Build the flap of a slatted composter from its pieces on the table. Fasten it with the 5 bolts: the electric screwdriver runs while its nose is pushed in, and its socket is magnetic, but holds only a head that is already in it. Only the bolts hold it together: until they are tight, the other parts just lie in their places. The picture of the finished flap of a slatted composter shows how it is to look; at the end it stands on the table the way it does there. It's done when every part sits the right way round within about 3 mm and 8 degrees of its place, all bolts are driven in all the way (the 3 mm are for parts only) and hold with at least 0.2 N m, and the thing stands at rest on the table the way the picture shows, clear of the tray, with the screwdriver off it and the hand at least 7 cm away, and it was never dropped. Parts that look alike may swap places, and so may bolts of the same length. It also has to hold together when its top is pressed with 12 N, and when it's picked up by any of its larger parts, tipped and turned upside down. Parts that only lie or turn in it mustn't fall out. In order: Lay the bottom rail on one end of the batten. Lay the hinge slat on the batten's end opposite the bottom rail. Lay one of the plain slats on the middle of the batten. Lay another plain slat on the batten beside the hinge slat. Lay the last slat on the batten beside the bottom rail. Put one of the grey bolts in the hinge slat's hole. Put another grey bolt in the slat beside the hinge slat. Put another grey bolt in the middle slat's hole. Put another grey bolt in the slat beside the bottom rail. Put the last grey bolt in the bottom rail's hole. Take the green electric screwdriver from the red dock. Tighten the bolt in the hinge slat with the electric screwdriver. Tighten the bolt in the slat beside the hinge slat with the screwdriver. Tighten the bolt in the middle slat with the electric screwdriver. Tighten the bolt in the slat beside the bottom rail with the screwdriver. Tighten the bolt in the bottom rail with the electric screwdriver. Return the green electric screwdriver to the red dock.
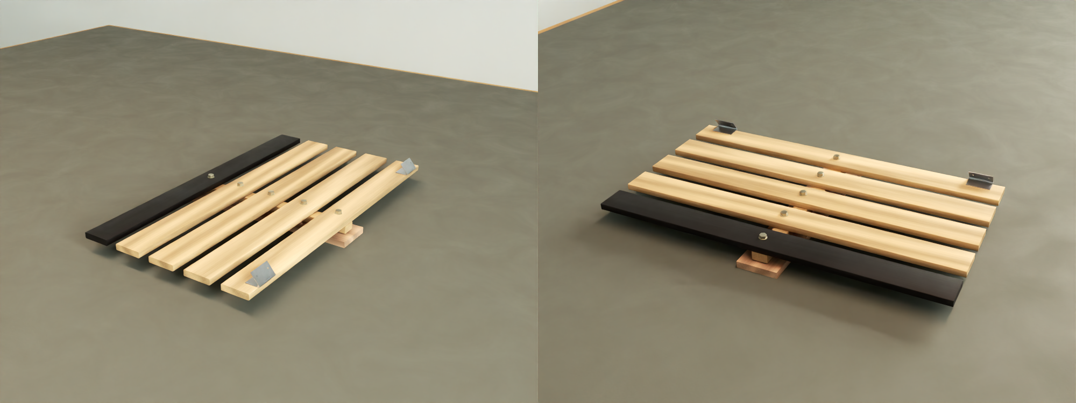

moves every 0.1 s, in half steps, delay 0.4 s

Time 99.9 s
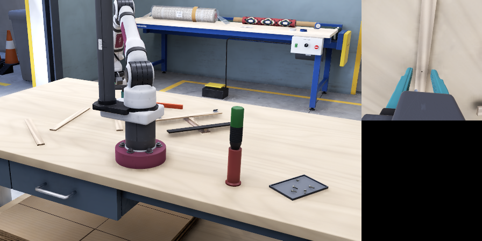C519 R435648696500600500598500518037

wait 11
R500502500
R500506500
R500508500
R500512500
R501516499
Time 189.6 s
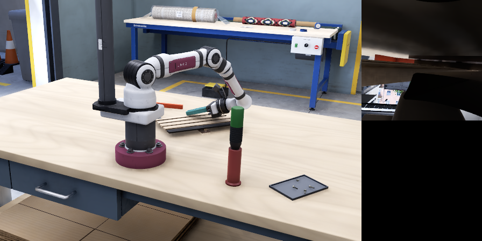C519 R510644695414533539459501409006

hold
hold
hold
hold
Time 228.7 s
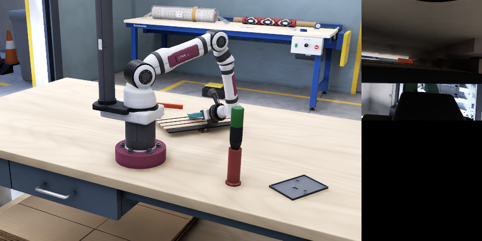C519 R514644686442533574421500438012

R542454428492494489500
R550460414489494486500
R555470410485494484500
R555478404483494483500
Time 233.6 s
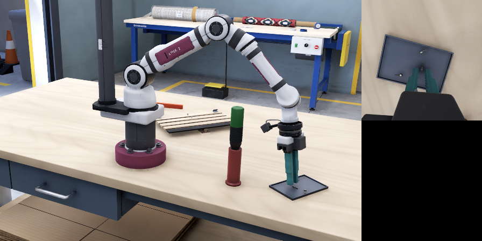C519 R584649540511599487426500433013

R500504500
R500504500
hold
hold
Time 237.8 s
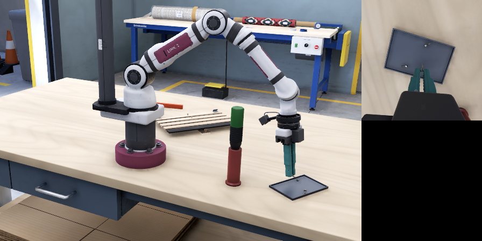C519 R582642548508599492426501432006

R462478604527500519500
R455478603528500520500
R451478601529500522500
R449478603529500522500
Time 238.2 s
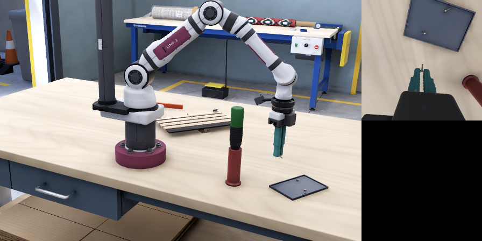C519 R575635569498600507426503433006

R448478601528502523500
R444480600529502524500
R441486600532504524500
R442492598532504524500
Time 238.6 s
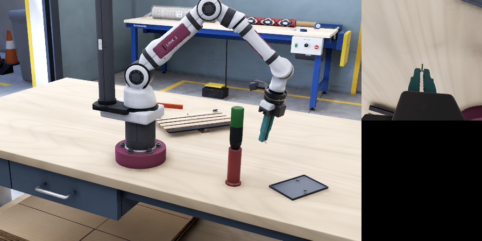C519 R566631590485596525425505434006

R445494601532506524500
R448494601532506524500
R447494606532508524500
R444496608529510524500
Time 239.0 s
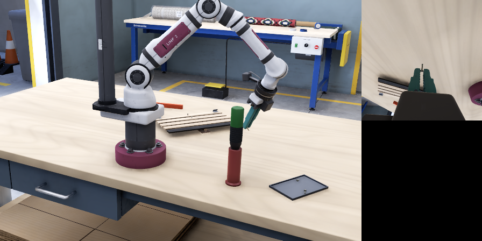C519 R555627611471585544423506436006

R442498607528512523500
R441502603527514521500
R442506598525514520500
R445508596524514519500
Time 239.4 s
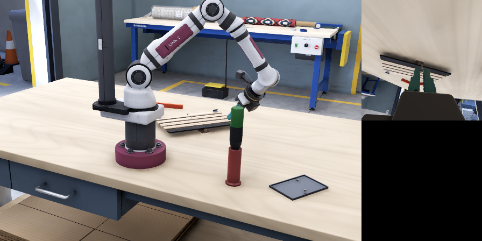C519 R544626632460568562419506441006

R447512594521516516500
R448518593518516516500
R451528584515516513500
R455538574513514510500
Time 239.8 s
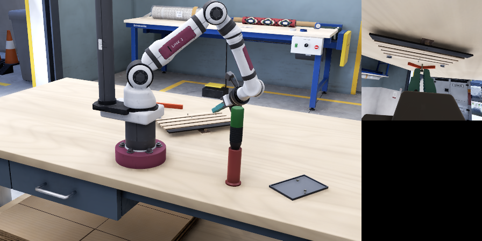C519 R532627653458550576414503449006

R467542552508512506500
R481542530
R494536511501504501500
R497526503
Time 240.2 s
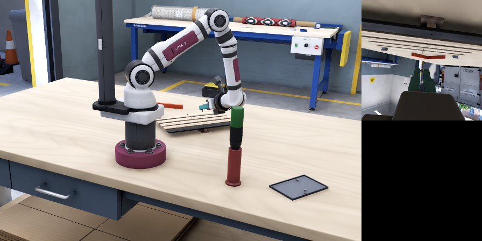C519 R521632672461536585409500459006

R500516500
R500510500
hold
hold
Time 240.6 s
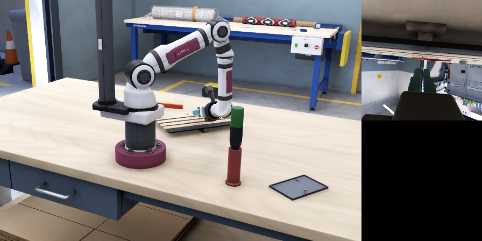C519 R518640678464532588407499462006

hold
hold
hold
hold
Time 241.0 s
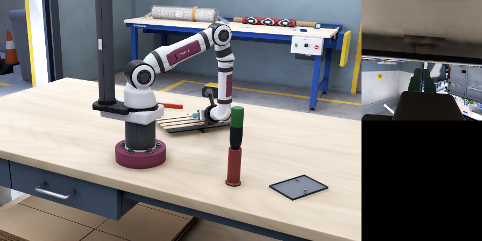C519 R518641678464533588407499463006

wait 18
R499502501
R497504500
R499506499
R501506499
hold
R500502500
R500504500
hold
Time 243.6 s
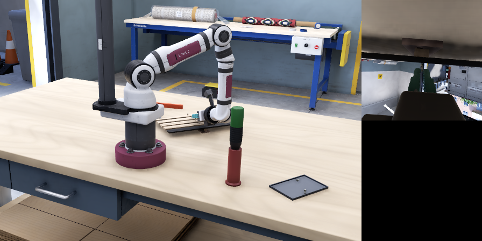C519 R518642678464533588407499463006

hold
hold
hold
hold
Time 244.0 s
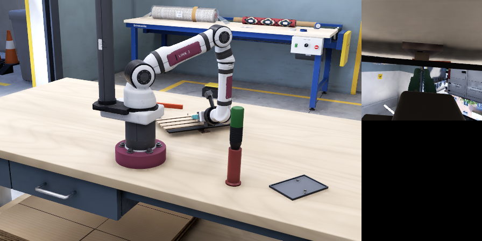C519 R518643678464533588407499463006

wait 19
R500502500
R500504500
R500504500
hold
R500502500500500500514
R500502500500500500506
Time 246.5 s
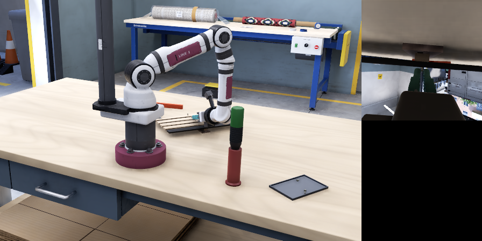C519 R518643678464533588407499463006

R500502500
hold
hold
hold
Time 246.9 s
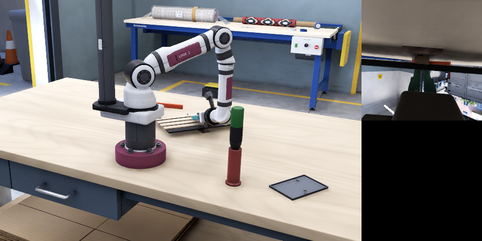C519 R518644678464533588407499463008

hold
hold
hold
hold
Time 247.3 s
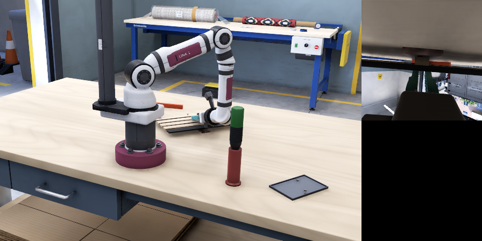C519 R518644678464533588407499463012

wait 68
R500492500
R501482499
R507468490500498500500
R514456478497496500500
R525454456494494500500
R536458434493492501500
R545464417489490500500
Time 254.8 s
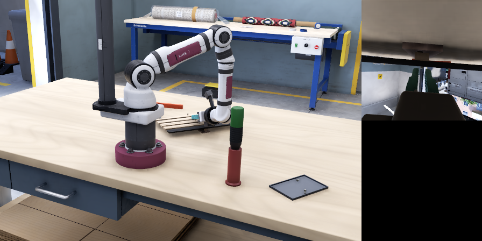C519 R518640677464533587407499462012

R548472409486488500500
R551478403483488497500
R551484400479488496500
R551488397475490494500
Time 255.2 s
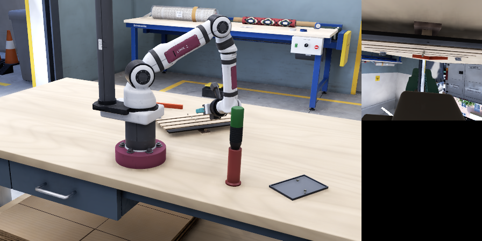C519 R524632667461536585409497459012

R549492396472492494511
R552496396469494491500
R556498400466496488500
R560500404465500487500
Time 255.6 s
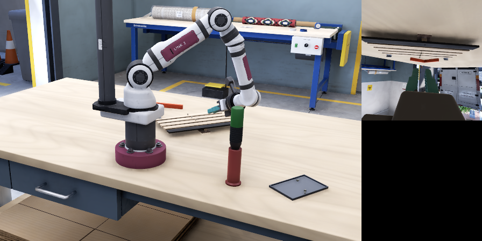C519 R534628646456548576412494453012

R566504407463502488500
R569508407462504487500
R567510406463506485500
R565508406465508484500
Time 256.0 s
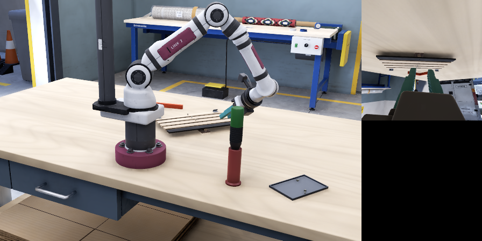C519 R545627625458566562413489452023

R560508404463508485500
R558510404465508484500
R558514402466510486500
R556518403468512484500
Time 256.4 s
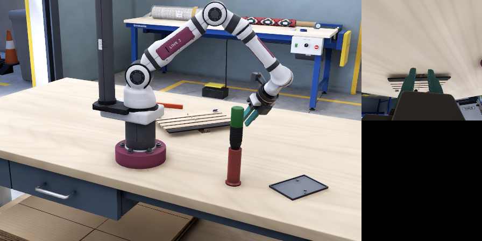C519 R559628606467583545410486459023

R552522402468512484500
R548524403469512486500
R545524400470512484500
R545526400470510484500
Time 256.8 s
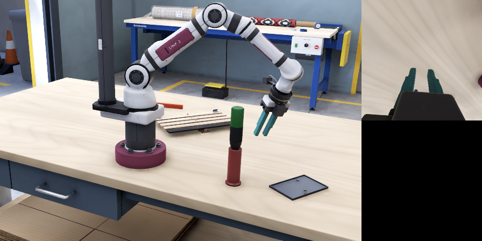C519 R570630586477594526406486469023

R543526399472510486500
R539528400472512486500
R535530399475512486500
R529532407478510486500
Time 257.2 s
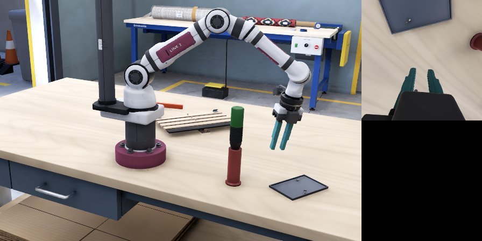C519 R581636563490599505402491480023

R522536420480508488500
R515536444486506491500
R507532468
R503520486494500497500
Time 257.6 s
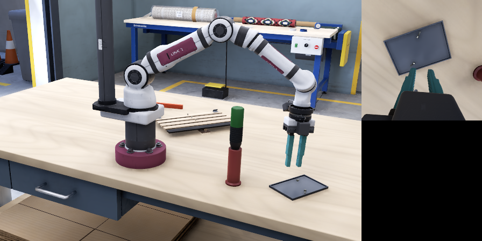C519 R587641545497600491401496489023

R501510496
hold
hold
hold
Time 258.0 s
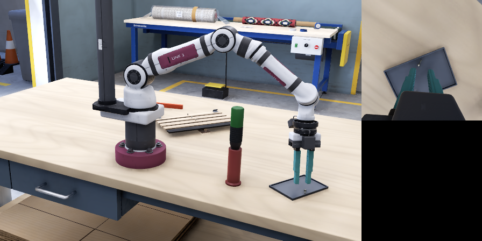C519 R589647535501599484400500492023

hold
hold
hold
hold
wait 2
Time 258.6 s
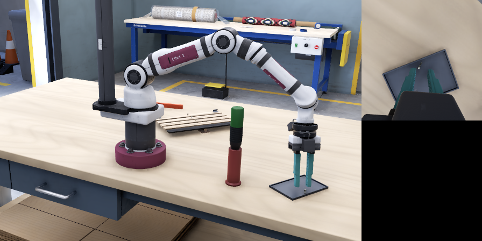C519 R590648535502598482400500492023

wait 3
R500498500
R500492497
R500488497500498500505
R499490499500492500500
R499498499500490500500
R499506496501492501500
R499512496
R499508499500498500500
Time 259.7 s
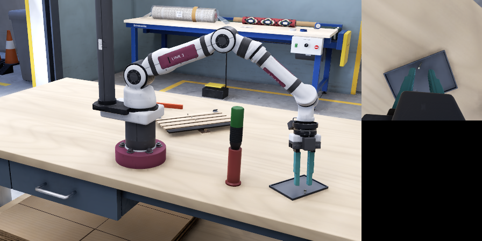C519 R590646534502598482401500489028

hold
hold
hold
hold
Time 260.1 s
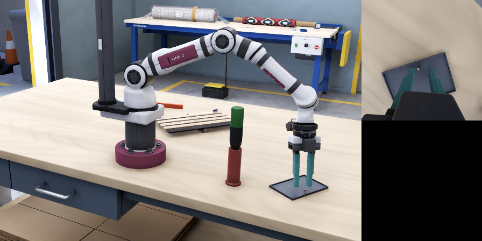C519 R589648534502598483401500485028

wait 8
R501504501
R503510500
R503512500
R500512500
R500510503
R500508503
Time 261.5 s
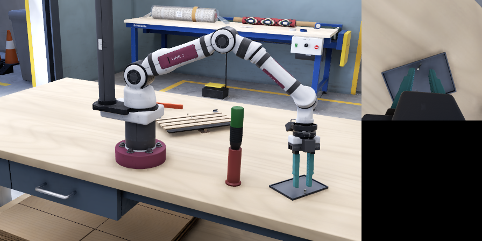C519 R589648534502598483401500485028

R501506501
R500504500
hold
R499502499500502500472
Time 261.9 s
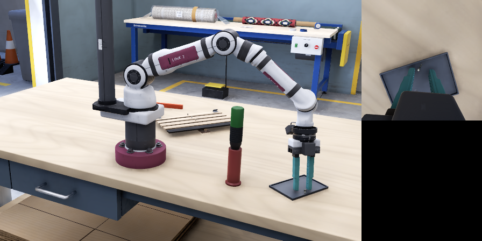C519 R590651534502598483401500486028

hold
R499502499500500500500
hold
R500502500
hold
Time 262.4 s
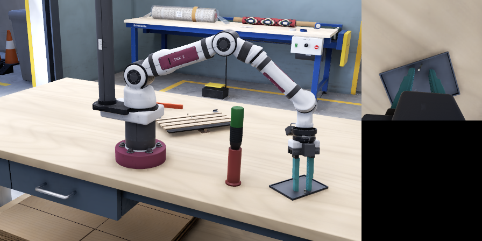C519 R590651534502598483401500486028

hold
hold
hold
hold
